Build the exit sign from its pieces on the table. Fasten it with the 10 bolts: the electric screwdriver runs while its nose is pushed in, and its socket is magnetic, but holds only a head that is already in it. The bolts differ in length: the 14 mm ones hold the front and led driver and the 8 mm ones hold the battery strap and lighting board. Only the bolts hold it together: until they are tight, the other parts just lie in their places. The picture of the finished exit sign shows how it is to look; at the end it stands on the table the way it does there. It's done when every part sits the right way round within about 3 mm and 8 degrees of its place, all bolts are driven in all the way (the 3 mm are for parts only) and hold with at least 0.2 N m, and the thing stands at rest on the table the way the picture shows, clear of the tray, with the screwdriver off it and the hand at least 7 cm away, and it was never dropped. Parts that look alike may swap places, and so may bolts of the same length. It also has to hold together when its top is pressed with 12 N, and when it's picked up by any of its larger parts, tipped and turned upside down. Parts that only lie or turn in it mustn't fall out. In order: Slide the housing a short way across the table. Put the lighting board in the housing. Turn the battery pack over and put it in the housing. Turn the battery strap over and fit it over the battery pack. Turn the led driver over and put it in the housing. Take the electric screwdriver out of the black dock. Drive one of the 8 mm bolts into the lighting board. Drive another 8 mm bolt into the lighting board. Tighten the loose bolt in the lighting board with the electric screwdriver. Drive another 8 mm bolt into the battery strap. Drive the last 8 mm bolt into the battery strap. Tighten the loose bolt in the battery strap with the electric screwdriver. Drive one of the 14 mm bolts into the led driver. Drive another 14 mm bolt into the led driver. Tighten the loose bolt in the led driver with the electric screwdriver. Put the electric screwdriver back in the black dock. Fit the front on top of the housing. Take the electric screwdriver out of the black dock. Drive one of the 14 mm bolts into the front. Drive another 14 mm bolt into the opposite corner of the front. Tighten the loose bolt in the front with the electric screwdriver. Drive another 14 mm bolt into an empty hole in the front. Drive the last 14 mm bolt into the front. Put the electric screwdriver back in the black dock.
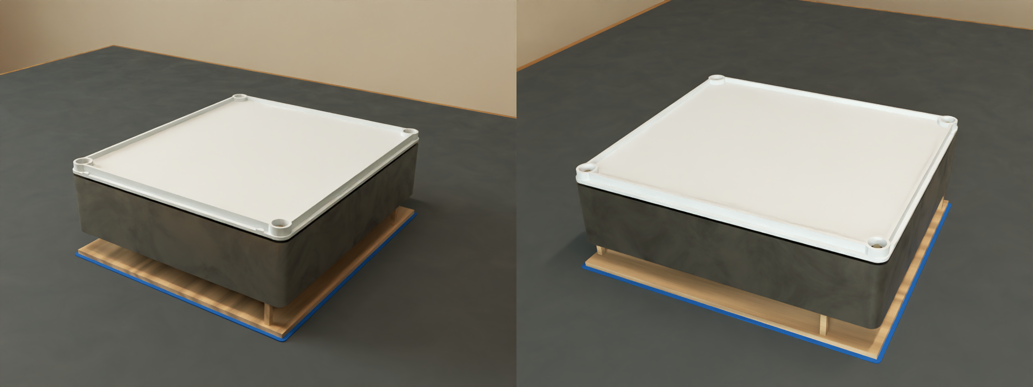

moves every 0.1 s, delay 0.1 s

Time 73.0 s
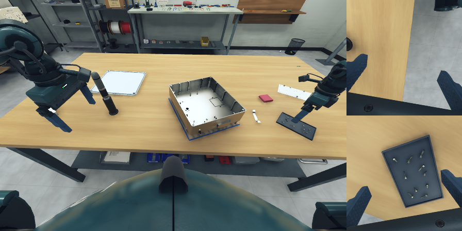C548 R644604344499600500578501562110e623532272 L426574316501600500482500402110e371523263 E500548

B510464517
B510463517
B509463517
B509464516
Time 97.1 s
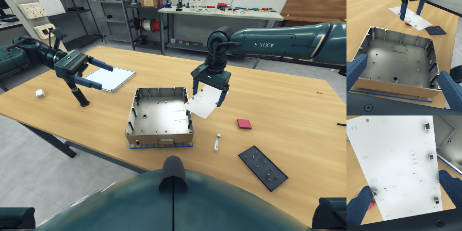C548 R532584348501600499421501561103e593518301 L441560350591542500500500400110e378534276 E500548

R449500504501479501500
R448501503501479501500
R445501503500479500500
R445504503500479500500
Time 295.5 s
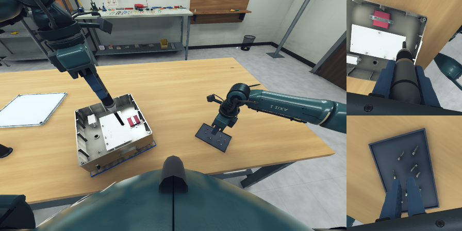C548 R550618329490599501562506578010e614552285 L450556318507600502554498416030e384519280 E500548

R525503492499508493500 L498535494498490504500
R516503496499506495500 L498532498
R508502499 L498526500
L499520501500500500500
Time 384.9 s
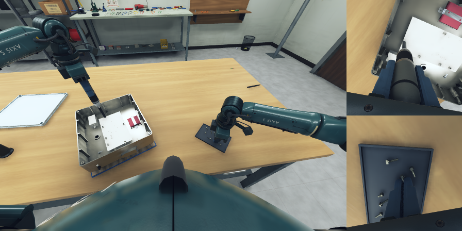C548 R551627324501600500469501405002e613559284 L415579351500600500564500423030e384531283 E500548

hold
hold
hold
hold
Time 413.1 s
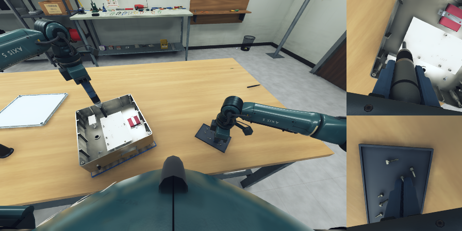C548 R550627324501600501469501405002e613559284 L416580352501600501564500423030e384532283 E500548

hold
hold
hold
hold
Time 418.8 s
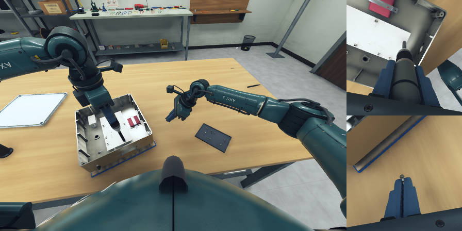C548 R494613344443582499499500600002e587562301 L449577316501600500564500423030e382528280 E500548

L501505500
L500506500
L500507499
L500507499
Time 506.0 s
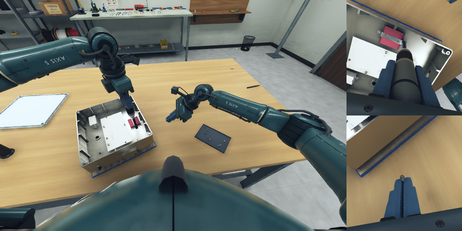C548 R494613344434575500500500600002e588569297 L456582337502600501564500423030e394534294 E500548

hold
hold
hold
hold
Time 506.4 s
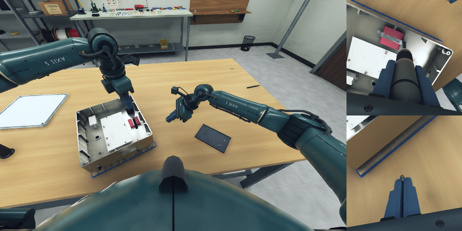C548 R494613344434575500500500600002e588569297 L456582337502600501564499423030e394534293 E500548

hold
hold
hold
hold
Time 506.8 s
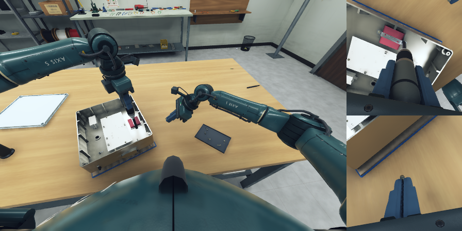C548 R494613344434575500500500600002e588569297 L456582337502600501565499424030e394534293 E500548

hold
hold
hold
hold
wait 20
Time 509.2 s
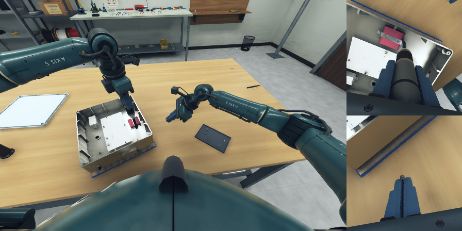C548 R494613344434575500500500600002e588569297 L456582337502600501564499423030e394534293 E500548

hold
hold
hold
hold
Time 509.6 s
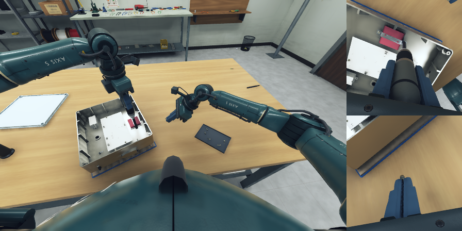C548 R494613344434575500500500600002e588569297 L456582337502600501564499423030e394534293 E500548

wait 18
L499501499
L499496499
L499491500
L500481500
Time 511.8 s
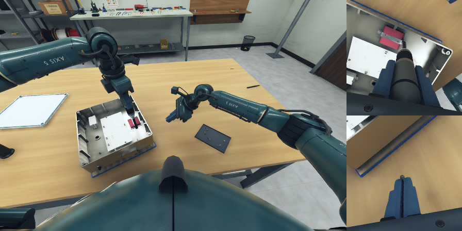C548 R494613344434575500500500600002e588569297 L456582337502600501564500423030e394534293 E500548

L500470500e503483502
Re500499500 L501464500500500498500
L501461501500500495500e499485497
L502466504500500490500
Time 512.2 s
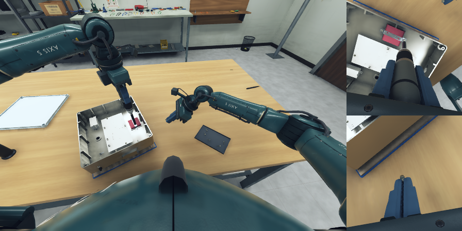C548 R494615344434575500500500600002e588570297 L456573337502600501564499423030e395530294 E500548

L503471508501500485500
L503488510500500479500
L503504511500500473500
R500501500 L505520509500500472500
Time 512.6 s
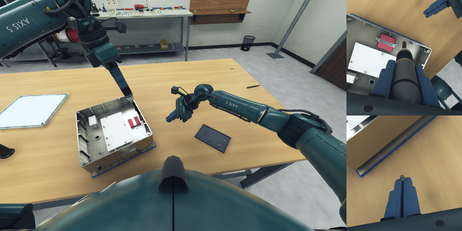C548 R494613344434575500500500600002e588569297 L457560340523597501563486423030e391528291 E500548

L508531506500500474500
L511534503500500479500
L512531503500500484500
L512524502500500489500
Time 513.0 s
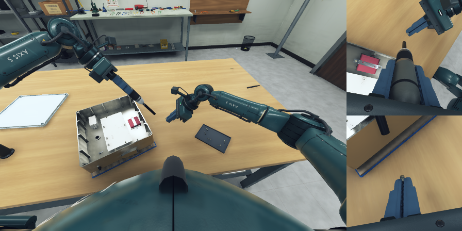C548 R494614344434575500500500600002e588569297 L461572342557582501553464423030e384541284 E500548

L511518502500500494500
L509511501
L506507500
L504503500
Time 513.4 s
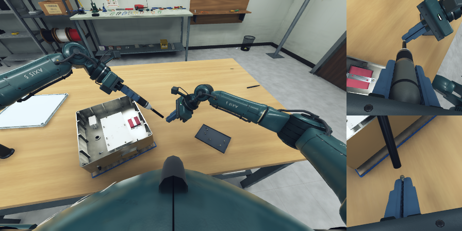C548 R494614344434575500500500600002e588569297 L465580343565576501549459423030e385547283 E500548

hold
R500499499
hold
hold
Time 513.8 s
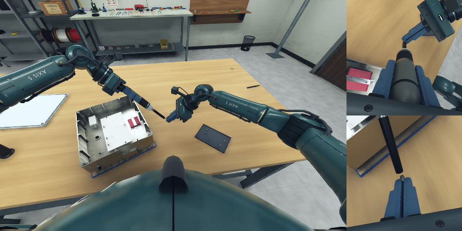C548 R494614344434575499500500600002e588569297 L466581343565576501549459423030e385547284 E500548

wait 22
L501500500
L504501500
L505502500
L503502501
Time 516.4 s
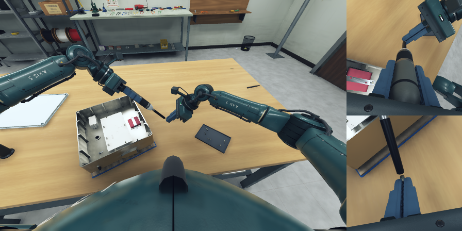C548 R494613344434575500500500600002e589569297 L467581344565576501549459423030e385547284 E500548

hold
L499501500
R500500500 L498501500
L497502500
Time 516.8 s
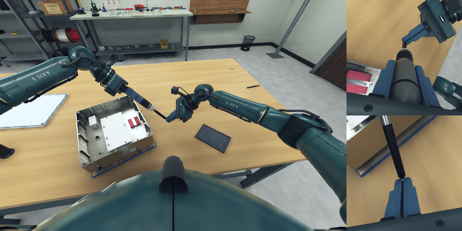C548 R494613344434575500500500600002e589569297 L468582344565576501549459423030e386547284 E500548

L498502500
hold
R500500500
hold
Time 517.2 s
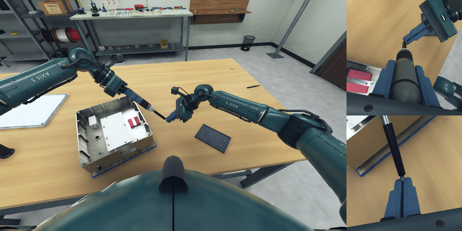C548 R494614344434575499500500600002e588569297 L467583344565576501549459423030e386548284 E500548

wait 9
L500498500
L499497500
L501496500
R500499500 L503496500
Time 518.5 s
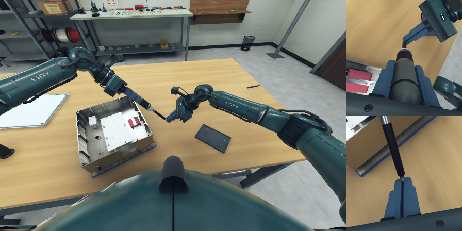C548 R494614344434575500500500600002e588569297 L467582344565576501549459423030e386548284 E500548

L504497500
L503500500
L501501500
R500500500 L499502499
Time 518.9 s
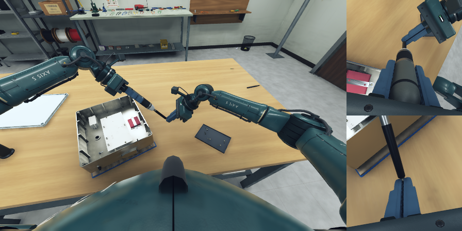C548 R494614344434575500500500600002e589569297 L468582344565576501549459423030e386547285 E500548

L498502499
L498502499
L499502500500500500500
L499501500e499496500
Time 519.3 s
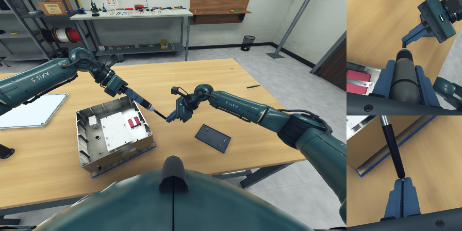C548 R494614344434575499500500600002e588569297 L467582344566575501549458423030e386548284 E500548

hold
hold
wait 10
L501500500
L501499499501501501500
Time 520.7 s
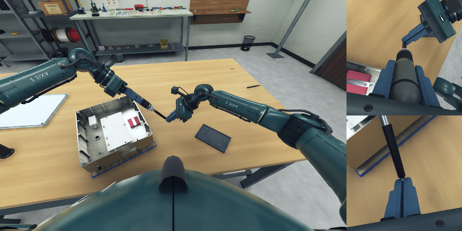C548 R494613344434575499500500600002e588569297 L467582344566575501549458423030e385547284 E500548

L501499499507508501500
L501499500515518500500
L501500500520525500500
L501500500522527500500
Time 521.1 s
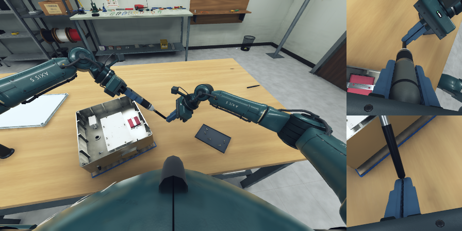C548 R494613344434575500500500600002e588569297 L467582344566575501539467414030e385547284 E500548

L500499500522526500500
L500499501522526500500
L499500502521526500500
L499500502521526500500
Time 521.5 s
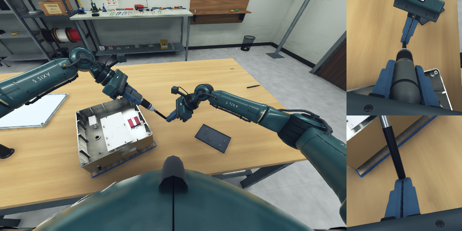C548 R494613344434575500500500600001e589569297 L468582344566575501503498400030e386549284 E500548

L500499501522526500500
L501499500523526501500
L501499500522526500500
L500498500521525500500
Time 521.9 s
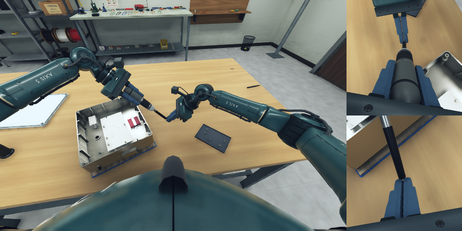C548 R494613344434575500500500600002e589569297 L468582344565576500466529410030e387551285 E500548

L500498500515518500500
hold
hold
hold
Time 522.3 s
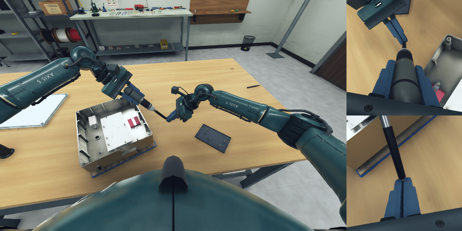C548 R494613344434575500500500600002e589569297 L468582344565576499446546429030e388552285 E500548

hold
L500499500
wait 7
R500501500500499500515
R500501500500499500508
R500500499500500500500 L499499500
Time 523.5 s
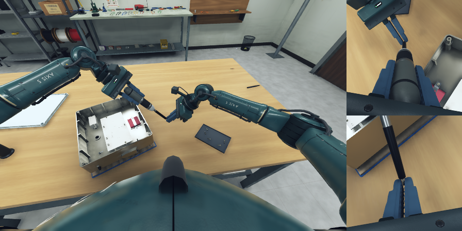C548 R494614344434575499499500600009e588569297 L468582344565576499446545429030e388552285 E500548

hold
R500500500
hold
L500498499
L499497499
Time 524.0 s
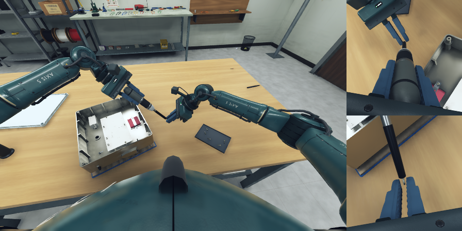C548 R494614344434575499499500600009e588569297 L468582344565576499446545429030e388552285 E500548

L497496500
L495494500
L494491500
L494490500
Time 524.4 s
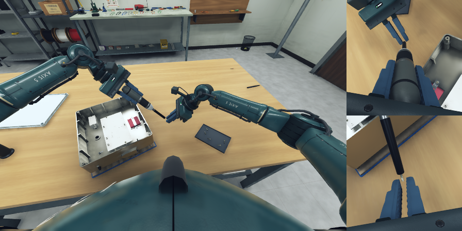C548 R494613344434575499499500600009e588569297 L466581344565576499446545429030e387552285 E500548

L495492500
hold
L499498500
hold
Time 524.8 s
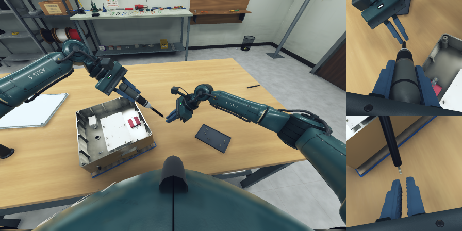C548 R494613344434575499499500600009e588569297 L464578344565576499446545429030e386550284 E500548

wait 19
R501499500 L499498499
R505498500501499499500 L497494500499499500500
R509497500504497498500 L494489500498497501500
R515497499508492496500 L490482500495493504500e497485500
R521499498513487494500 L486474498492489507500
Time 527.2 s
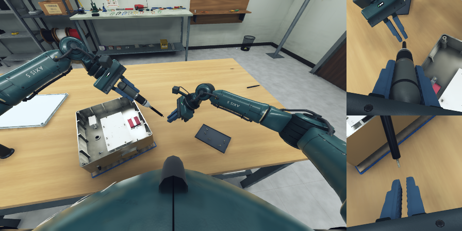C548 R496613344435576500497498600009e590568297 L463576344564577499447544428030e386549284 E500548

R527500500518482491500 L482464498489484509500
R531503501522478488500 L479459497487479511500
R533506501526473485500 L474459496486476512500
R533510500527469482500 L469464494486474513500
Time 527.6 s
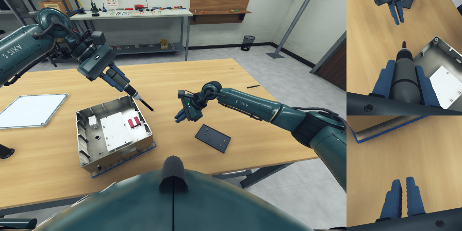C548 R506613344444583505472476593009e596565295 L456563343554584500460526412030e385540285 E500548

R534510500525467480500 L462472494487473514500
R535509500523466479500 L456479495489472514500
R535507500521466479500 L451488495490471513500
R535506499518466478500 L447495494491470513500
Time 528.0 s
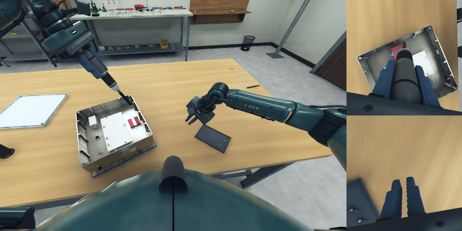C548 R521617344464592516427462556009e602560293 L441551341536593501495503400030e384531283 E500548

R534507499516466477500 L447501494493470514500
R532507499514468478500 L450507494494471514500
R528506499510473481500 L457515494496474512500
R523504500508479485500 L465523495497477510500
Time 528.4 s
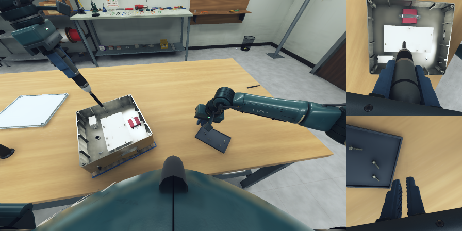C548 R535620344484595526402482505009e607555291 L419551339516599502537495407030e380528277 E500548

R516503500505485489500 L475530496498482508500
R510502500503491493500 L484534498499487506500e493506490
R504501500501496496500 L491535499500493504500
L495533499500497502500
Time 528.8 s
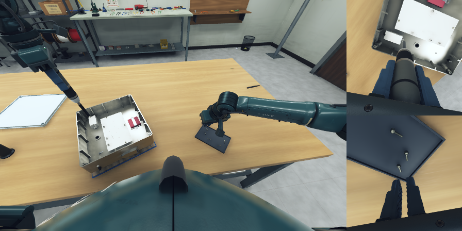C548 R542622344493595531402499481009e609553289 L408564337503600501562499421030e376532271 E500548

L498526499
L500517499
L501510499500500500500
R500499500 L500505499
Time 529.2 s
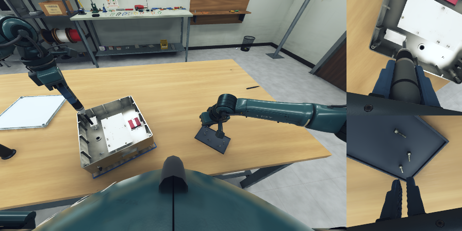C548 R542624344494595531402501480009e609554290 L406576337502600501564500423030e375536269 E500548

L501501500
hold
hold
L500499500
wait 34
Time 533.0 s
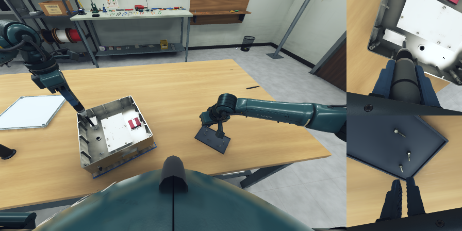C548 R542623344494595531402501480009e609553290 L407578337501600501564500423030e375536269 E500548

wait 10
R501502500 L501500500
R502507499 L502502499
R502512499 L503503498
R501514499 L502503498
R501512499 L501503499
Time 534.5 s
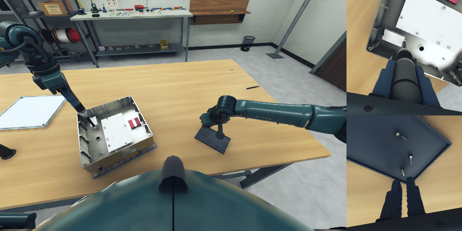C548 R543626344494595531402501480009e609554289 L407579336501600501564500423030e374537269 E500548

R501508500 L501504500
R501504500
L501501500
hold
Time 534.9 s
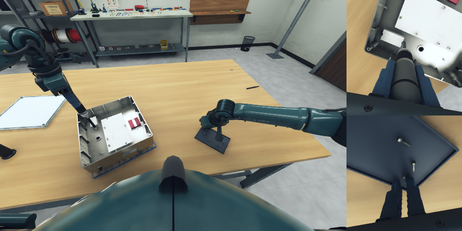C548 R543629344494595532402501480009e609556289 L408580336501600501564500423030e374537269 E500548

R500501500500500500491
hold
hold
L500501500
hold
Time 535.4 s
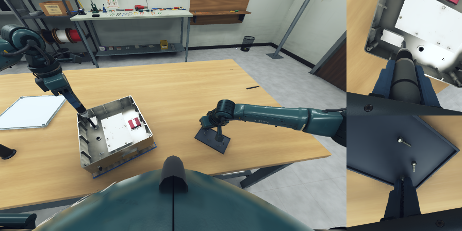C548 R543629344494595532402501480002e609556289 L408580336501600501564500423030e374537269 E500548

hold
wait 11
L500499499
L500498499
L500498500
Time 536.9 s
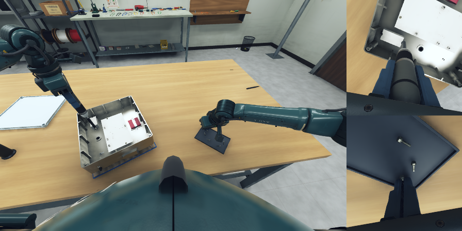C548 R543629344494595532402501480002e609556289 L408580336501600501564500423030e374537269 E500548

L499499502
R500501500 L499500502
L499501501
hold
